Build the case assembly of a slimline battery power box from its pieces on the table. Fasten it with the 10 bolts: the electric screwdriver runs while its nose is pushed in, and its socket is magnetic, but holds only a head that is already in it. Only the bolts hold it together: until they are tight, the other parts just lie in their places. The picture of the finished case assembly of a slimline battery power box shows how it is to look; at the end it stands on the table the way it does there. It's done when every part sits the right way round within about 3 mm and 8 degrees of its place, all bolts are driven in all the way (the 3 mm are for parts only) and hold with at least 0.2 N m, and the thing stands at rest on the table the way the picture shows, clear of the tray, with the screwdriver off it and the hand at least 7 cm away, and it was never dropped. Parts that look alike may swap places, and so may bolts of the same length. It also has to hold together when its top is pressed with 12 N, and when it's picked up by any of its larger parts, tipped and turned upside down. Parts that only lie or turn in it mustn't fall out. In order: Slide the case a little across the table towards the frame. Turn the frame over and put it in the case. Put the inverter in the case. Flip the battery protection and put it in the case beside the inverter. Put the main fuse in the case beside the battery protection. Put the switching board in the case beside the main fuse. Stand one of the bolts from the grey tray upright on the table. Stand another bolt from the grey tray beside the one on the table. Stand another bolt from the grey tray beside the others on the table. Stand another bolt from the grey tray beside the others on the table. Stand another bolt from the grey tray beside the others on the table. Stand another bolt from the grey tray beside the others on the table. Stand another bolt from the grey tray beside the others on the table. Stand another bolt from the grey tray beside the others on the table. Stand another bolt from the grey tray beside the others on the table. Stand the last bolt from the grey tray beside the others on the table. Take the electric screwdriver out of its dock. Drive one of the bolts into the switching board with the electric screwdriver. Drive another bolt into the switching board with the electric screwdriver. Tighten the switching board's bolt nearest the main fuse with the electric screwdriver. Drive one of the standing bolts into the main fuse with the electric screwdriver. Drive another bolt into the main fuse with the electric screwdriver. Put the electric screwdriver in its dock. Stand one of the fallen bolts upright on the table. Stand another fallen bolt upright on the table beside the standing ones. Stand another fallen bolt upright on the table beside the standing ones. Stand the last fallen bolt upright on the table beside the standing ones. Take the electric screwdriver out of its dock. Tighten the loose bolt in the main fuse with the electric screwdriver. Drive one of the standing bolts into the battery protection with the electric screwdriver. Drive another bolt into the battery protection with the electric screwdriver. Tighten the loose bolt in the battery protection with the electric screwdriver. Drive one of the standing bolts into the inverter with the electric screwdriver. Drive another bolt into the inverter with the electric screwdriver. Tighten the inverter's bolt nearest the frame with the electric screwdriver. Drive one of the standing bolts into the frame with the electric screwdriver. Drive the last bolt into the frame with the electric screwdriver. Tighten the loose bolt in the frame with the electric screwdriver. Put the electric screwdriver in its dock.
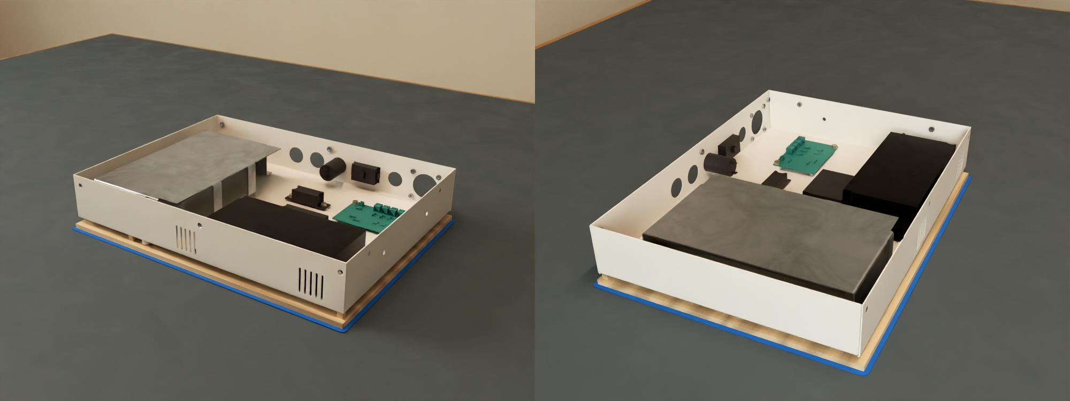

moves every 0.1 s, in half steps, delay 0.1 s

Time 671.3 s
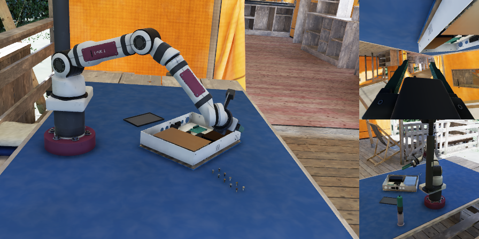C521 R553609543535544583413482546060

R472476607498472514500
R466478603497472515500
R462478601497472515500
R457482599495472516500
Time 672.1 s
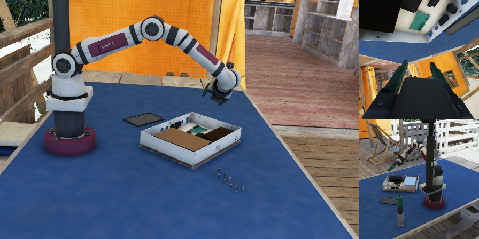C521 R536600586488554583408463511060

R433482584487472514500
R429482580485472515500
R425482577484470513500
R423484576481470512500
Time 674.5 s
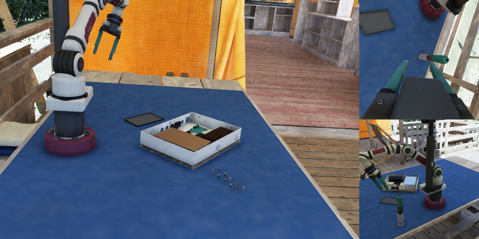C521 R419580642481589458411466468060

R405500486501484463500
R406516484504486464500
R414536482507488469500
R443556487506492481500
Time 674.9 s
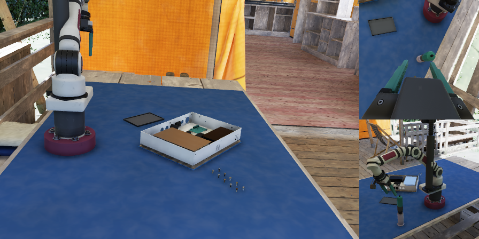C521 R398580639513590458410492456060

R474566493503498494500
R493554495502500499500
R502532495
R503514496
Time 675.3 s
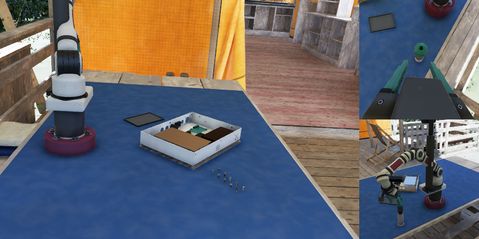C521 R391593636523589461412503453060

hold
hold
hold
hold
hold
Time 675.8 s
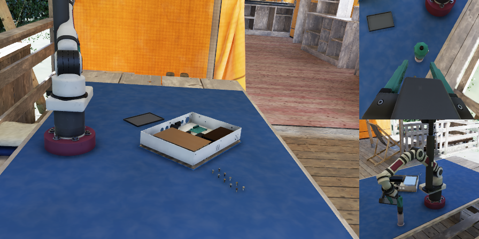C521 R391594636523589462412502453060

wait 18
R503508494500494500500
R508522485500486500500
R509534477500478500500
R510538472500474500500
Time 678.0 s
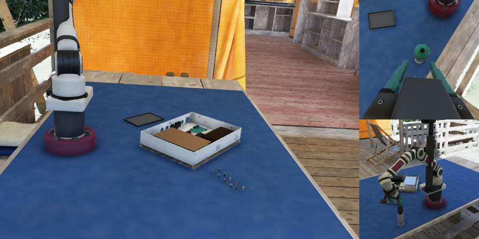C521 R392598634526589463416502446060

R514540475500480500500
R514542479500490500500
R512536485500496500500
R508524489
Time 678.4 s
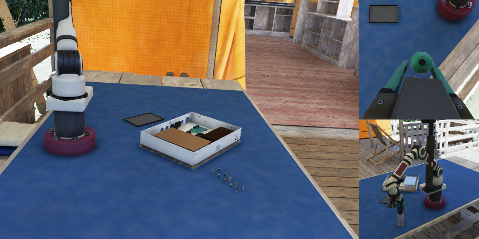C521 R395607628530589466423502436060

R503512494
R501504497
hold
hold
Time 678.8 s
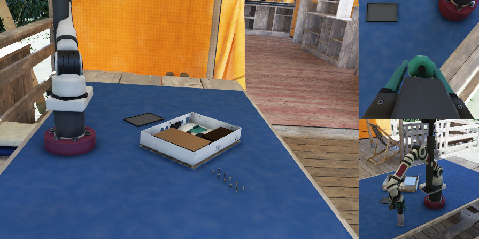C521 R396609627530589466423502436060

R500500500500500500460
R500500500500500500460
R500500500500500500460
R500500500500500500460
R500500500500500500466
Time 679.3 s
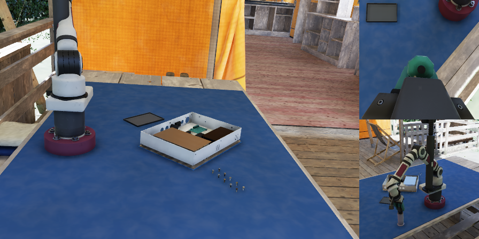C521 R396609627530589466423502436034

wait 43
R501496502
R501484502
R503470501
R500456500
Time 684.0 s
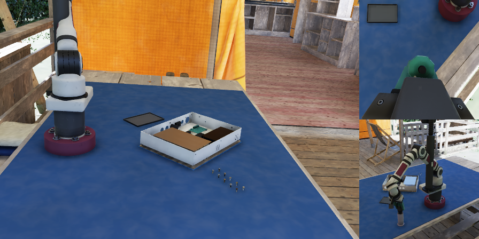C521 R396607627530589466423502436034

R500448500
R500444500
R502440499
R501436497
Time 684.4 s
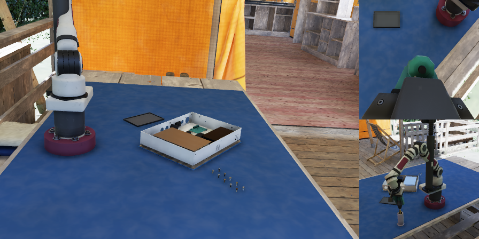C521 R396596627530590467423502436034

R505434502
R518442509500498500500
R535454515499498503500
R563464521501498506500
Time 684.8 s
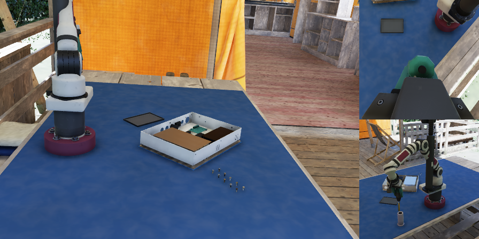C521 R400582629529590467423501436034

R585472525501496506500
R595480527503496505500
R598486523505496504500
R603490516505496504500
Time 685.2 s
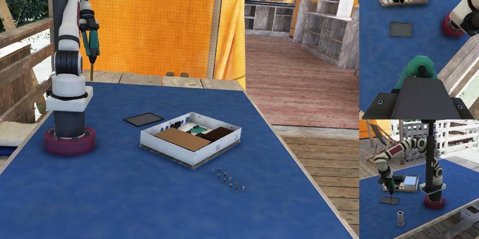C521 R417577633524592469425497434034

R608492512505496504500
R607496507504496503500
R607500503504496503500
R606502499504494503500
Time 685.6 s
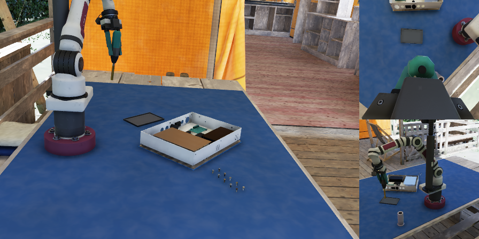C521 R440576635521594472426496432034

R605502493504494500500
R603502485504496500500
R602502479504496500500
R602504474
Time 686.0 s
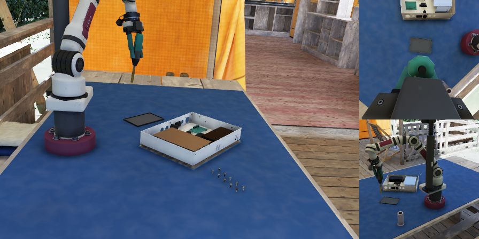C521 R466577632519595476429496430034

R601506468502496499500
R601508461504496498500
R599508453504496498500
R595506448504496498500
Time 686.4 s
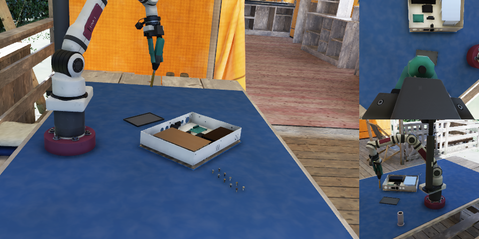C521 R485579625519596478431497428034

R593504445503496496500
R589504442503496496500
R586504439501496497500
R581506435500496496500
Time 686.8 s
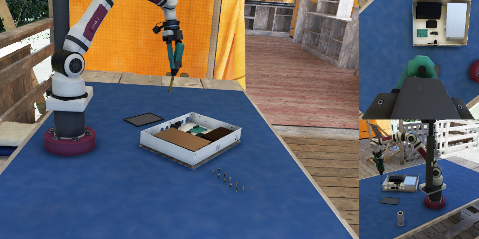C521 R505580612520596481433499426034

R578506432
R573506428502498495500
R570506423502496495500
R565506421500496496500
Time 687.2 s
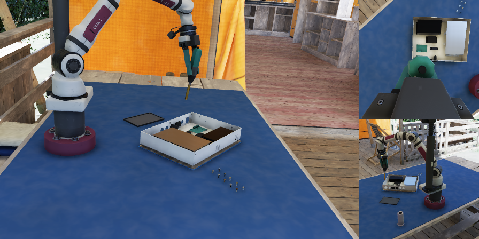C521 R521582597523596482434502425034

R559510418497498495500
R554510413497498495500
R550510411499498494500
R548512410499498494500
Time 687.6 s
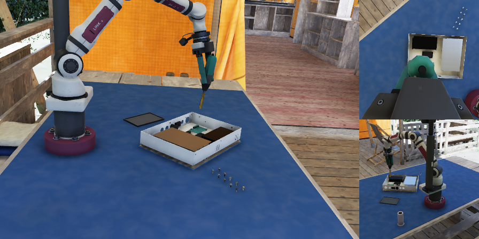C521 R534585578525595482436503423034

R547512408497498495500
R540514407495498496500
R532514406495498494500
R525514406496498493500
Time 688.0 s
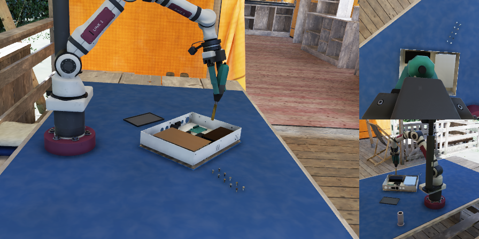C521 R544589555529594481438503422034

R522514405497498495500
R519516402495498496500
R516518401493500495500
R508518403493500495500
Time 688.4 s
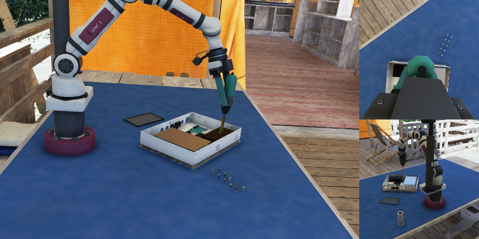C521 R548592536532593480439504421034

R505520405493498495500
R503526406493500495500
R500534414494500497500
R500542430495500498500
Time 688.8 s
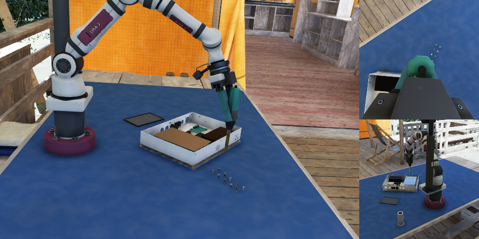C521 R549598516535591476440502420034

R498546449496500497500
R498540474
R499528494
R501512502
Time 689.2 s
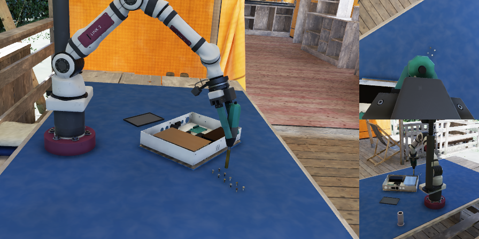C521 R548607506536590474440501420034

R501502502
hold
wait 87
R500500500
R500504500
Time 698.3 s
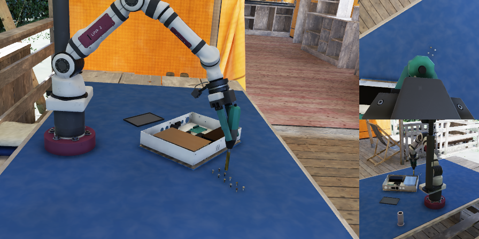C521 R549608507536590474440501420034

R499506498
R499506498
R499506498
R500504500
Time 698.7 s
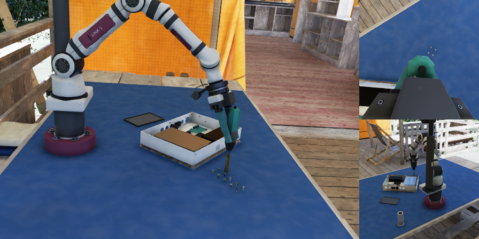C521 R549610506536590474440501420034

hold
hold
R498500501
hold
hold
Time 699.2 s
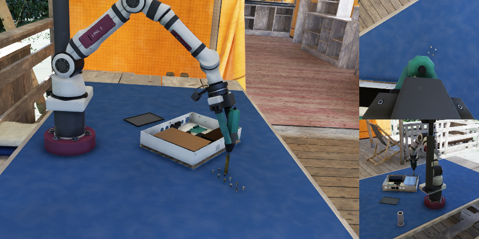C521 R549611506536590474440501420034

R498500501
hold
R500500500
R500502500
R500498500
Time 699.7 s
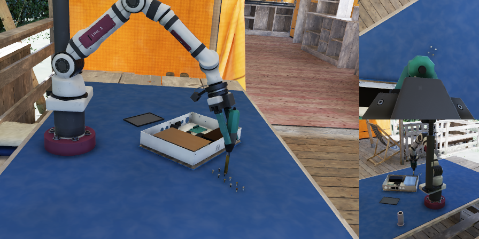C521 R548611506536590474440501420034

hold
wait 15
R500496500
R500490500
R500484500
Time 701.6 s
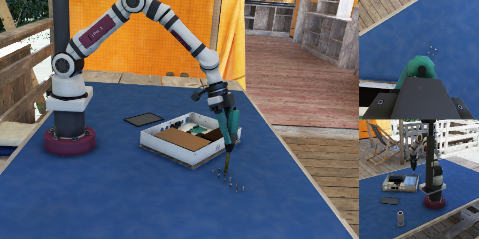C521 R548611506536590474440501420034

R500478500
R498472501500502500500
R496466502500508500500
R494464501500518500500
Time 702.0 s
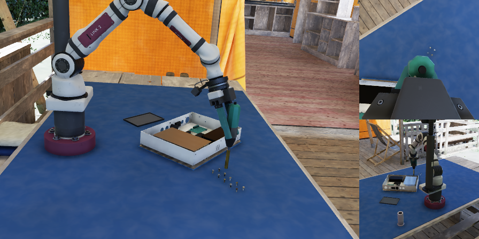C521 R548606507536590474439501421034

R488472502498532501500
R482484505498542501500
R481494507497542499500
R482504509497536499500
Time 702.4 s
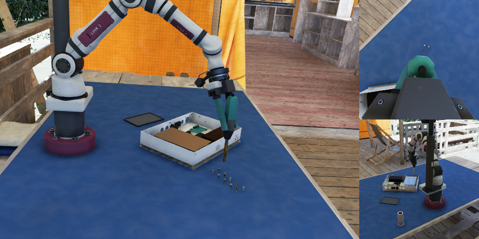C521 R545600507528589465421501439034

R488514506497526499500
R493516504498514501500
R496510502500506500500
hold
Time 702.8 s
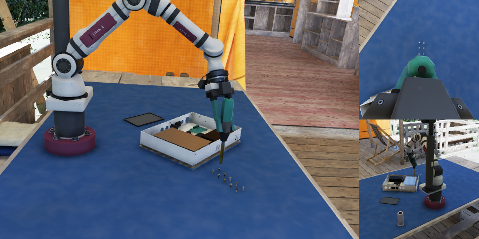C521 R543604509522589459412500453034

hold
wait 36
R500500500
R498508501
R496514502
